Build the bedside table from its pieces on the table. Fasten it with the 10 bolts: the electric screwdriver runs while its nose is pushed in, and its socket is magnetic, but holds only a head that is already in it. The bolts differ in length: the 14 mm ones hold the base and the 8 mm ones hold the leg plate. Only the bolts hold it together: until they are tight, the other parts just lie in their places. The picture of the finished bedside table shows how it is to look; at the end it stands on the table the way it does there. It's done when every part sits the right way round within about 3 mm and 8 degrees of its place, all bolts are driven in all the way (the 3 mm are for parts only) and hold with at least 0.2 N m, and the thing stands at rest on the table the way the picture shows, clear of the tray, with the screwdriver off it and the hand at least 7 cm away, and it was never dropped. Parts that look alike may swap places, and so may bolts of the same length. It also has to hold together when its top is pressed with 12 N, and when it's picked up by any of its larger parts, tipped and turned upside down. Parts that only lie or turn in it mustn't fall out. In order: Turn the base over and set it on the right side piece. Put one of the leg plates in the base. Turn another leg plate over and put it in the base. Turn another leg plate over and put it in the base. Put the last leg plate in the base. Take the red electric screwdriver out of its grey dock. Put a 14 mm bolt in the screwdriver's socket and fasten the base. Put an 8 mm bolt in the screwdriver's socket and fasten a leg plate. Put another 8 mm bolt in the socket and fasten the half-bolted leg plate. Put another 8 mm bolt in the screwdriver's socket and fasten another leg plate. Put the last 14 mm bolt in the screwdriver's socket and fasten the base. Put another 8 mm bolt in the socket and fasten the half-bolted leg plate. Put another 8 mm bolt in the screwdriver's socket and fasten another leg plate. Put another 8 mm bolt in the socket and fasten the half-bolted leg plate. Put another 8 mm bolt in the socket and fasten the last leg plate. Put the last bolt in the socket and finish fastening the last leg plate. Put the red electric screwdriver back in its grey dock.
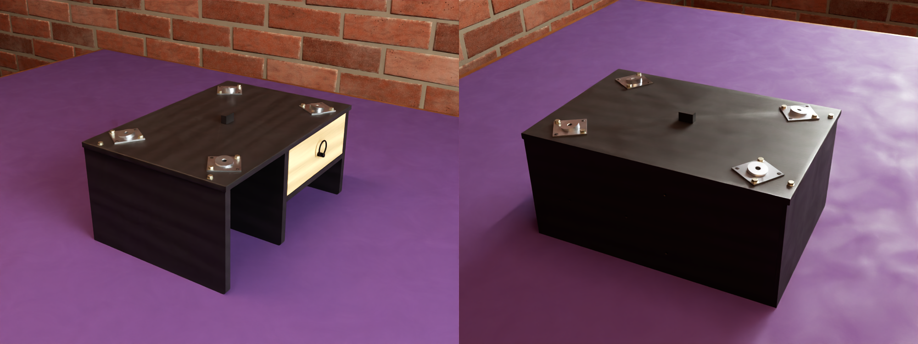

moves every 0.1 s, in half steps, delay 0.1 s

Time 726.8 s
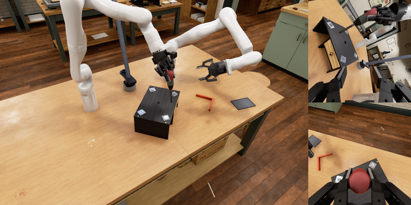C542 R530644467551582476444511418035e412558481 L574658493405530495470412538060e613594561

R518496605490464487500 L479480500553484488500
R517496599492466486500 L481478499550484488500
R516498597493466488500 L481478499549486489500
R512500583494472490500 L479478500549486489500
R510496566495478491500 L479478500547484490500
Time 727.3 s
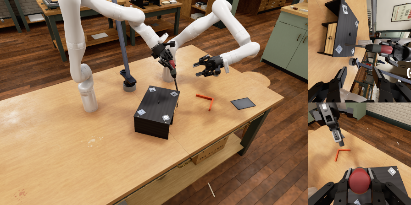C542 R534644494566574488474508404035e410558485 L569654493409541499459410488060e600583556

R507496540497486495500 L482478501546484488500
R504498519 L482478501546484488500
L482478501546482488500
L482482501543478487500
L480482502541476484500
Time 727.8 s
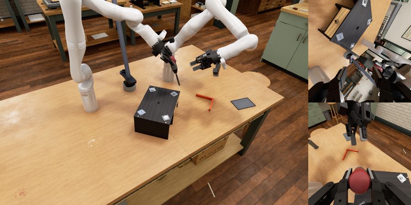C542 R535644502569572492482507402035e410558485 L565649494414550504456429445060e588576554

R499498498499500498500 L481480499541476484500
L481480499540478485500
L482482501540478485500
L480482502540478485500
L479484500538478486500
